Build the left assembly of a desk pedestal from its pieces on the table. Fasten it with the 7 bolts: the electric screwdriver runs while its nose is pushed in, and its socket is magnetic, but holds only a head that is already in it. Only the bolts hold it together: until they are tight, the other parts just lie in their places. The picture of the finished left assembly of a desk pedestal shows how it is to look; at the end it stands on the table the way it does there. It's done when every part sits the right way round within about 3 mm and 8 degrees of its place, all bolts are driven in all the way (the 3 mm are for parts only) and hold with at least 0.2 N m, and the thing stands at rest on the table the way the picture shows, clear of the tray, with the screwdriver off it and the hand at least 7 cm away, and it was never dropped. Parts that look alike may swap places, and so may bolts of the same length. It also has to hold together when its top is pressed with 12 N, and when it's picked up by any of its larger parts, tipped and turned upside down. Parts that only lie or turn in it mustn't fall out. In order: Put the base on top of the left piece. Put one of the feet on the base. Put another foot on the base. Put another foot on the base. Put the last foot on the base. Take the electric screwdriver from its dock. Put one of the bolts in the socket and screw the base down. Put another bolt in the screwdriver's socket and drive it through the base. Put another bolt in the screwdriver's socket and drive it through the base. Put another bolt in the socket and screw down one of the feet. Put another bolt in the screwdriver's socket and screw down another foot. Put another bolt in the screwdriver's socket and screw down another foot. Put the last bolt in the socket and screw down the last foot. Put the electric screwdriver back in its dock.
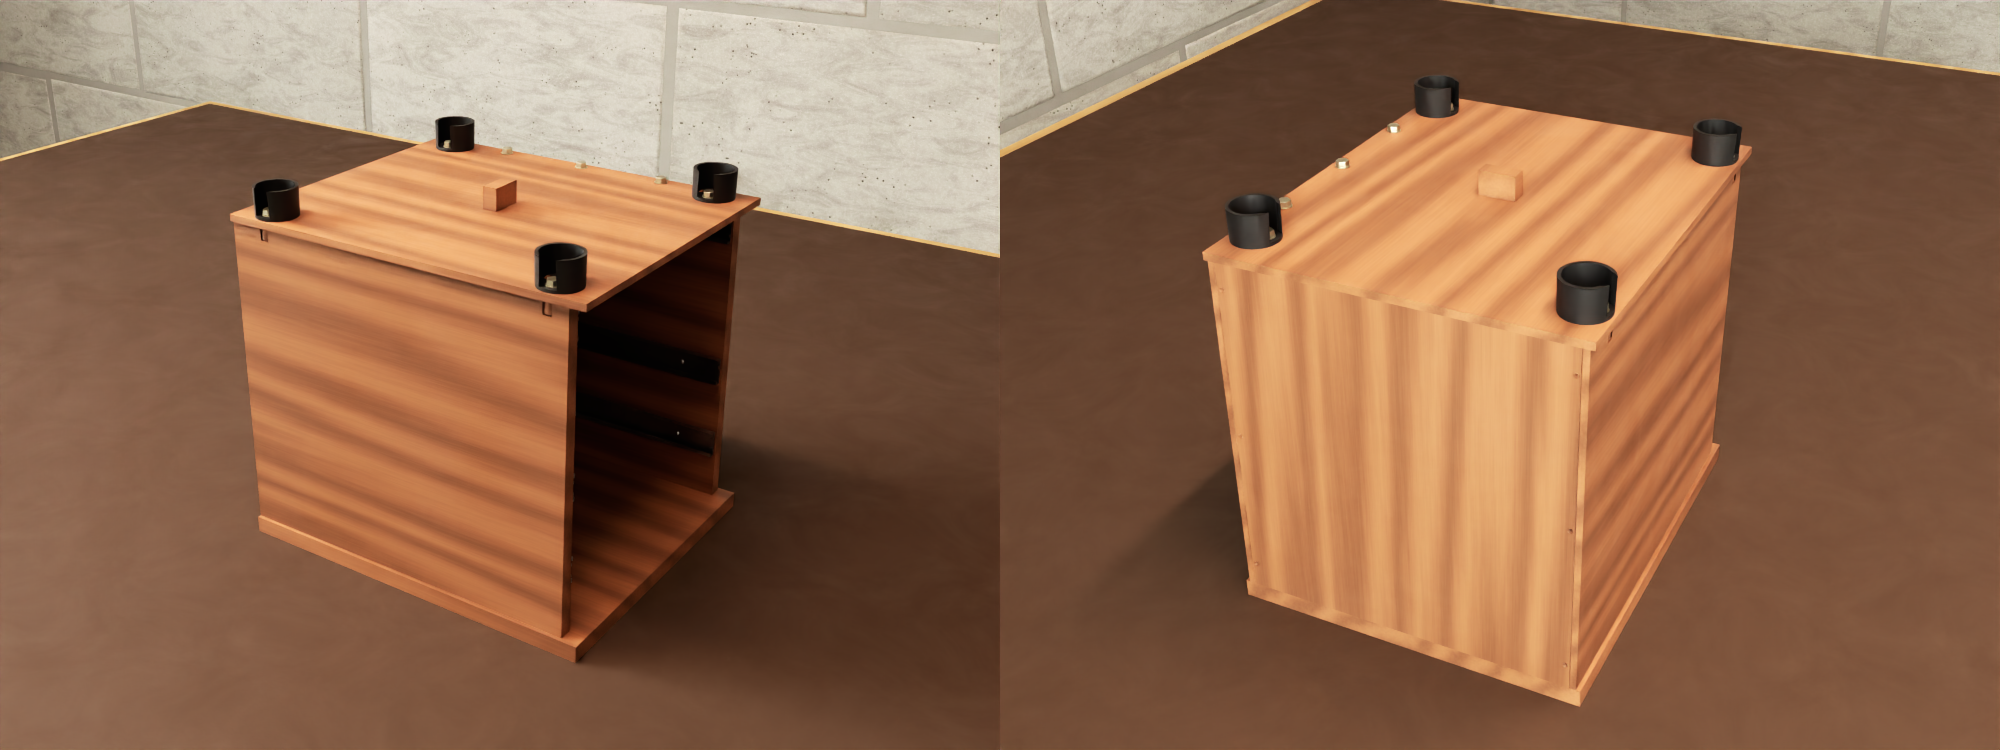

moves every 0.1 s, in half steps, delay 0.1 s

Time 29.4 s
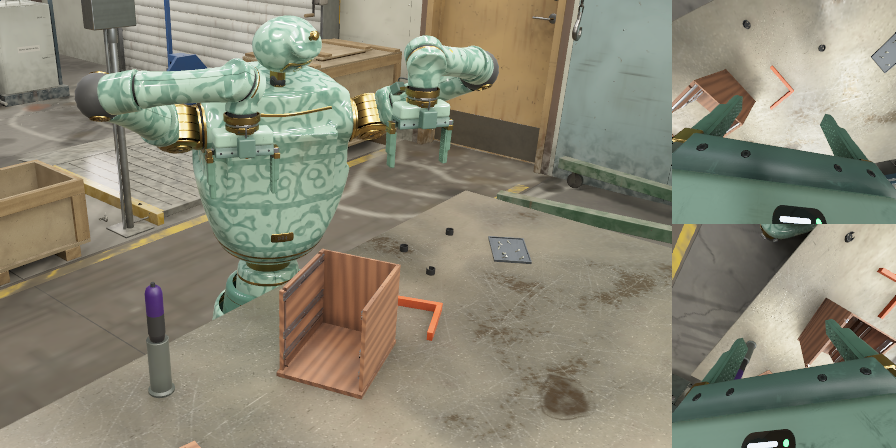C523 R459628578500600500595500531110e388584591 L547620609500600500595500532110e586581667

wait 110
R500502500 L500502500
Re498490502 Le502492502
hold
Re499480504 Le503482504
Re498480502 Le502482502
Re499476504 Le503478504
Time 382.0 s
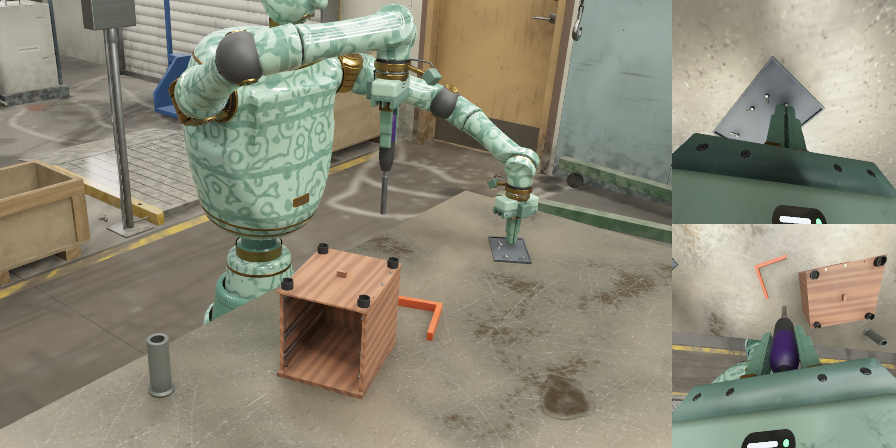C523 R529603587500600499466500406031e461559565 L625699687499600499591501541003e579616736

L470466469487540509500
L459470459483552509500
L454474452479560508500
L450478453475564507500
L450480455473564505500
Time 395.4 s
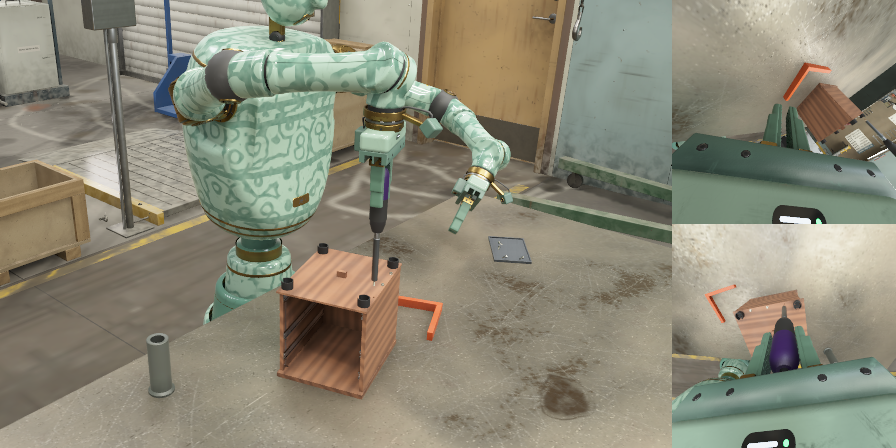C523 R522611530500600500465500406031e457566560 L576672638456572446506442419008e578619735

L542522547542450516500
L542522547541448514500
L542522547540446515500
L544520549539444513500
L544520550538444509500
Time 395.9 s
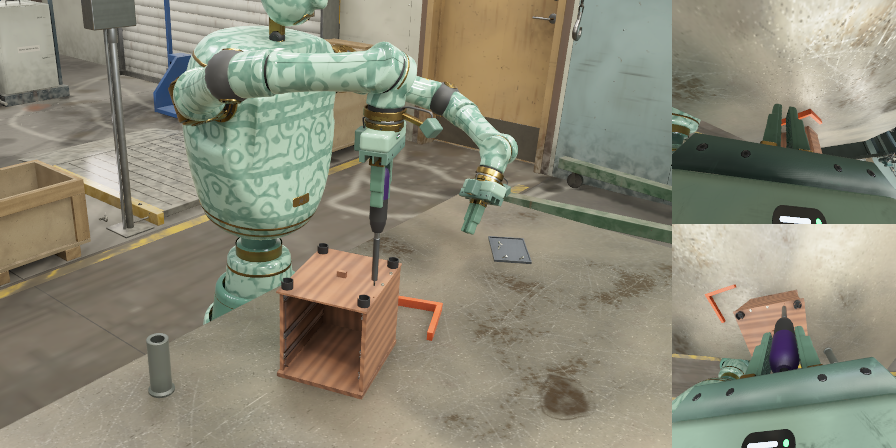C523 R522611530500600500465500406031e457566560 L587678650466584458552480417008e579615738

L544518549536444507500
L544518549534442506500
L546520548531440504500
L546520548531440502500
L544518549529440501500
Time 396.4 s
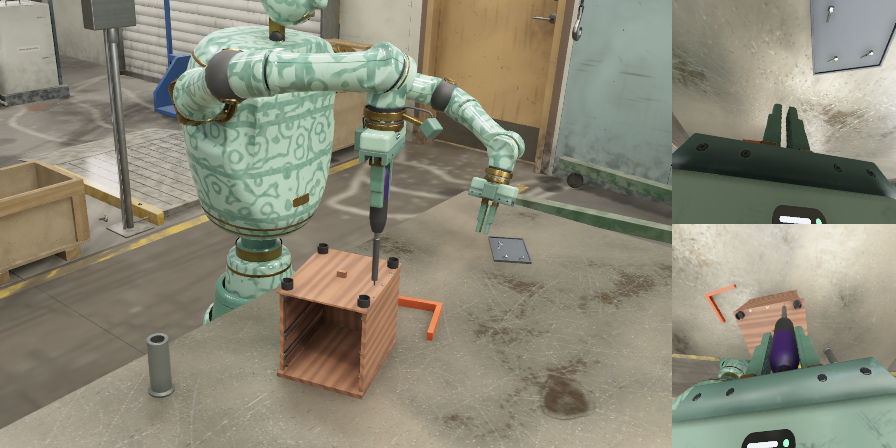C523 R522611530500600500465500406031e457566560 L600683663478594472588507454008e579613740

L544516547528438499500
L544516547526438497500
L544518547526438495500
L542520547523438492500
L541522543520442490500
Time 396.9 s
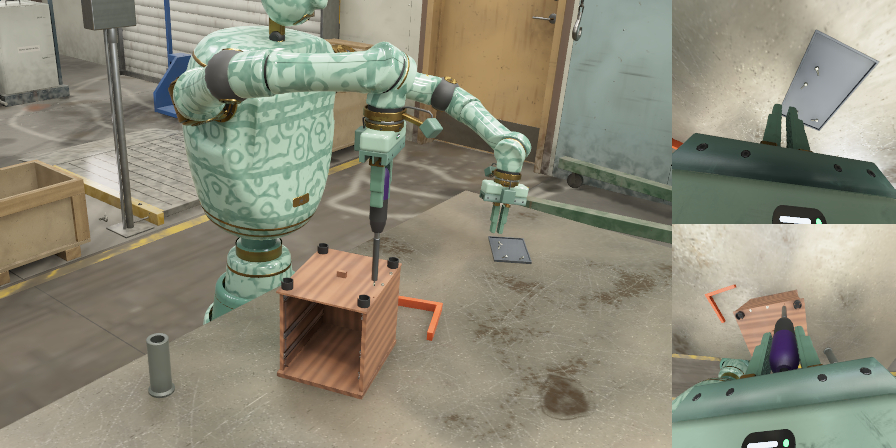C523 R522611530500600500465500406031e457566560 L611688675490599488599511511008e579612740

L534522538517450491500e503502495
L524522530511464494500
R500498500 L514516518505478495500
L505512507504490497500
L501506504
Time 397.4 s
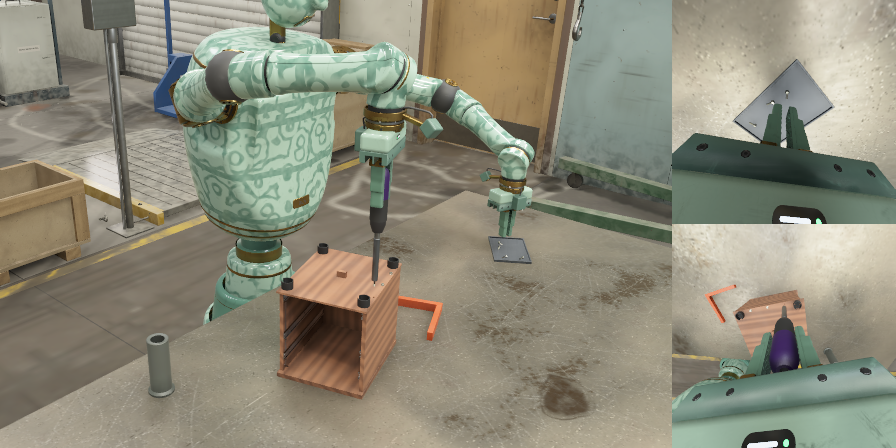C523 R522611530500600500465500406031e457566560 L619694684499600498587501549008e579614739

hold
hold
hold
hold
hold
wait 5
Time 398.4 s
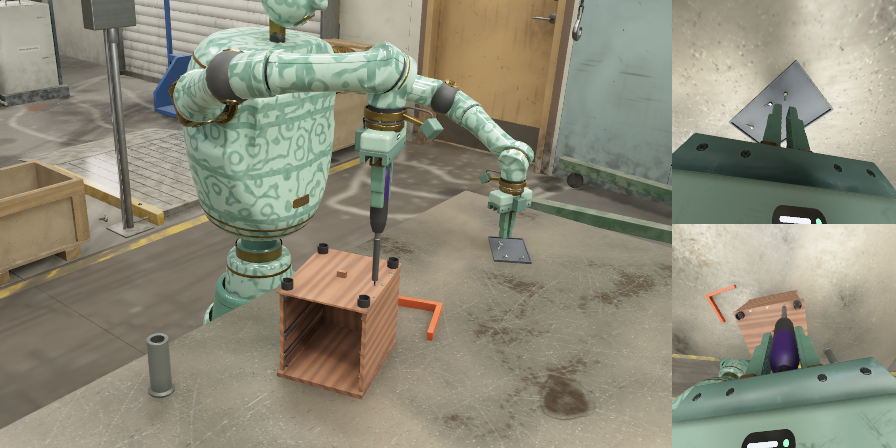C523 R522611530500600500465500406031e457566560 L620695684500600499586501550008e579614739

hold
hold
hold
hold
hold
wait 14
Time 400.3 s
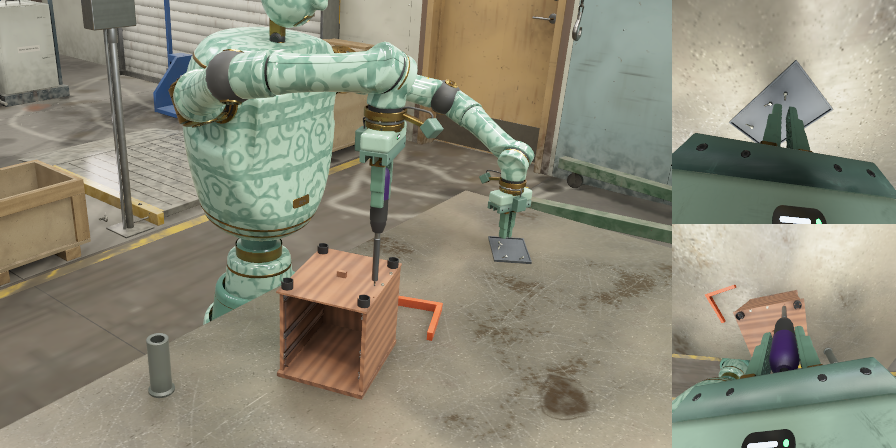C523 R522611530500600500465500406031e457566560 L620695684500600499586501550008e579614739

hold
hold
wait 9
R498500500
R496506501
R496510501
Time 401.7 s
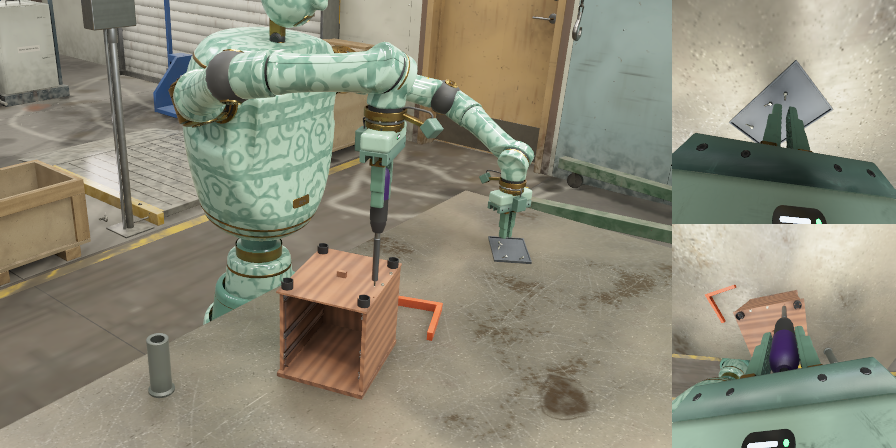C523 R522611530500600500465500406031e457566560 L620695684500600499586501550008e579614739

R498510500
R498508500
R498508500
R500508500
R500508500
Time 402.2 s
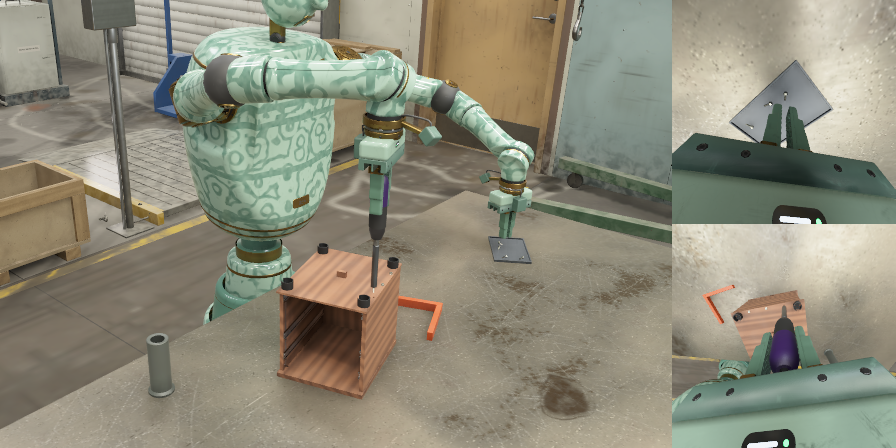C523 R521614529500600500465500406031e456568559 L620695684500600499586501550008e579614739

R500506502
R498504500
R498500502
hold
R498496502
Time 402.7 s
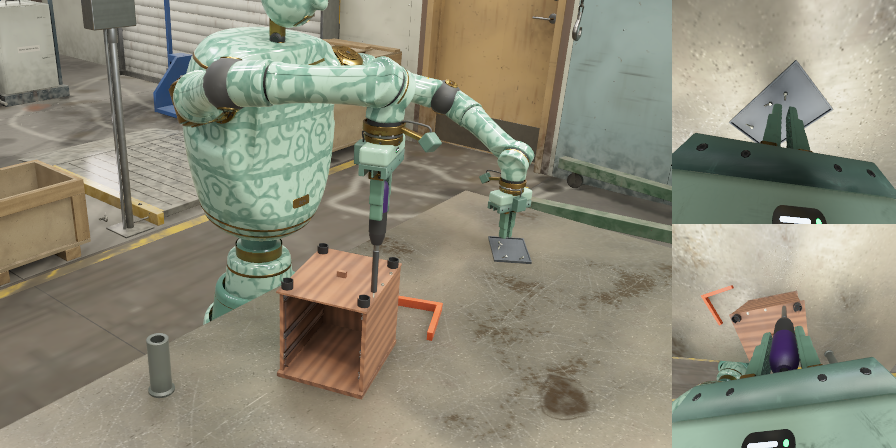C523 R522616529500600500465500406031e456569558 L620695684500600499586501550008e579614739

R496496501
R498498500
R500498500
R500498502
hold
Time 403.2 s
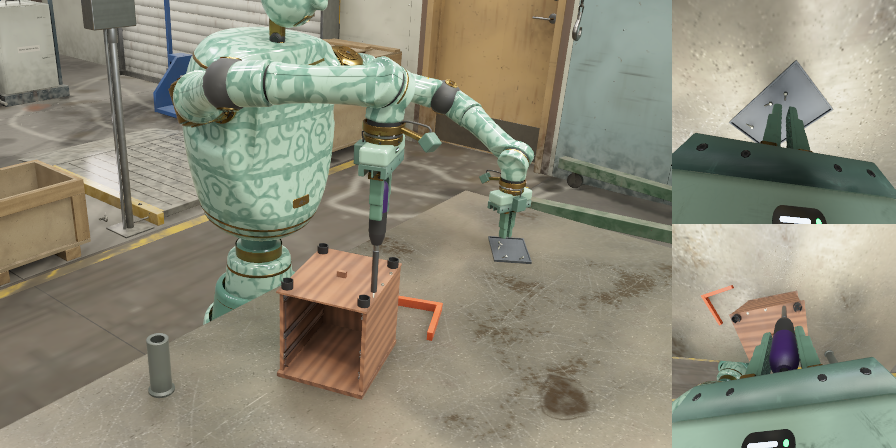C523 R522616529500600500465500406031e456569558 L620695684500600499586501550008e579614739

hold
R500498498
R500498500
R501498504
R497496505
